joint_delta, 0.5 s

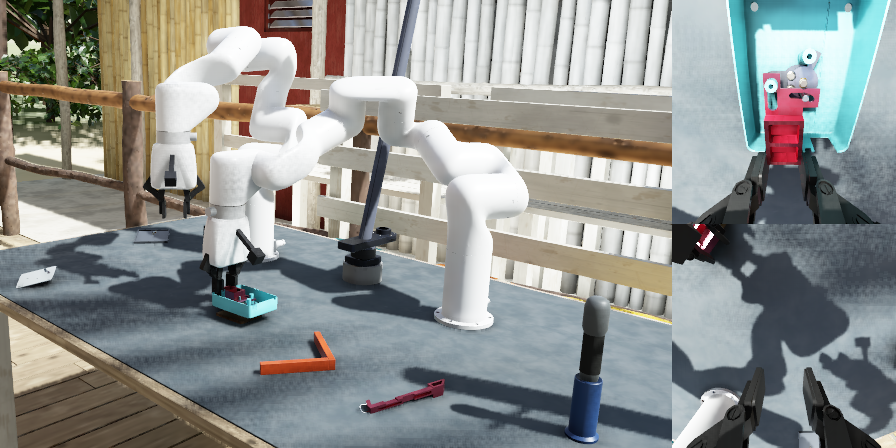R joints 24 -29 -12 150 -7 59 -33, 371 -270 190, 0 0 -100, 77 -64 0, 41. L joints 115 60 -77 114 68 67 101, 383 -75 58, 0 -4 -100, 100 4 0, 31. Camera 1287 1016 518, -74 -64 -22, -66 75 4

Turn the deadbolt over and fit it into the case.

L500501502501502498499469
